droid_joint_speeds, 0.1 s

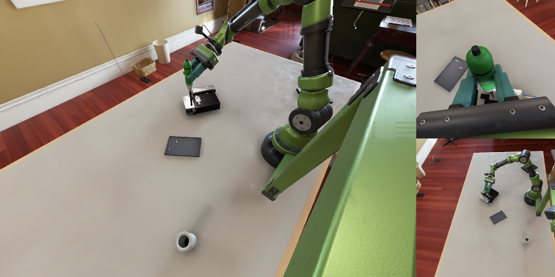R joints 13 24 -3 104 40 84 34, 451 64 204, 25 80 -55, 96 -29 0, 31. Camera 27 444 537, 38 -45 -81, -76 -65 0

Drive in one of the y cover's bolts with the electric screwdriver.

[0.00, 0.04, 0.00, 0.02, 0.03, -0.03, -0.04, 1.00]
